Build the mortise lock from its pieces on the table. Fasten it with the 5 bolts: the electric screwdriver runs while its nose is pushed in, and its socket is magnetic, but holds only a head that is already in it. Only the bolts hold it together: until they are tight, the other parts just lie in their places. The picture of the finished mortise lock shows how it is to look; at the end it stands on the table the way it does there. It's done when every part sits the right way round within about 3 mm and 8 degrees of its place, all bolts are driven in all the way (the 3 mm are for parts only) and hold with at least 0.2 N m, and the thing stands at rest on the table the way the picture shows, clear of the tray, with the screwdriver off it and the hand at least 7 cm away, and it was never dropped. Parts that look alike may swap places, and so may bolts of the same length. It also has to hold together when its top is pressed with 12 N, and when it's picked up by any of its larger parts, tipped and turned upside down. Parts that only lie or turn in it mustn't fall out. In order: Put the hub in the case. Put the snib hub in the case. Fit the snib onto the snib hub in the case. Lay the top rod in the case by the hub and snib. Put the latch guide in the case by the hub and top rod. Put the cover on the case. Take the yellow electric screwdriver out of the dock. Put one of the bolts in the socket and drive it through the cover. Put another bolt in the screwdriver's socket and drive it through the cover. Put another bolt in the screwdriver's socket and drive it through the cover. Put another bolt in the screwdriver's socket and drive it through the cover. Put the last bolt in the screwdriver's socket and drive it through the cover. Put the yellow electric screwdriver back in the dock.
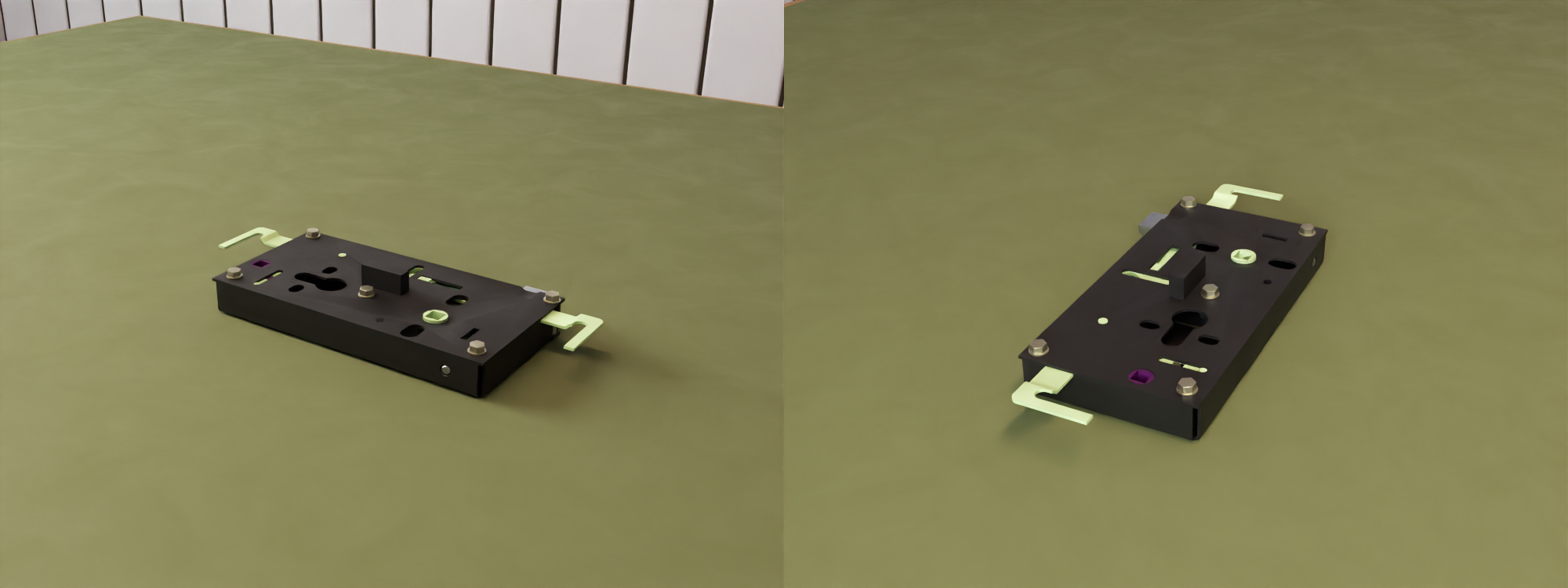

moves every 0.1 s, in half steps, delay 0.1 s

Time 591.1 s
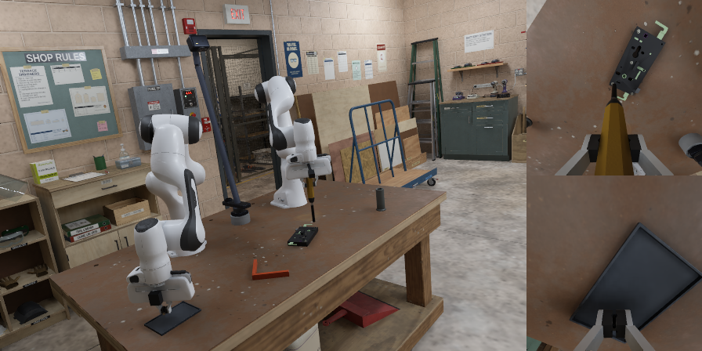C512 R403653517502600502599499484003e413520597 L536605654501600500400501496028e516499758

R537438532515538494500 L455454446
R545434544520550493500 L446452437501502502500
R553432551525558494500 L442450428500502503500
R558432555531562495500 L442454424
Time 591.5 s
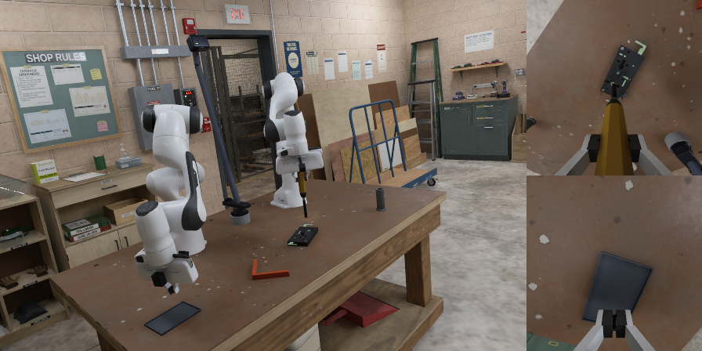C512 R411641524508599511589498455003e413514605 L526596643502600501400502497028e526499755

R558434555532564497500 L438462422
R558438555533564499500 L435466421
R559444556536562502500 L435468421498500501500
R560450558539560504500 L435472421
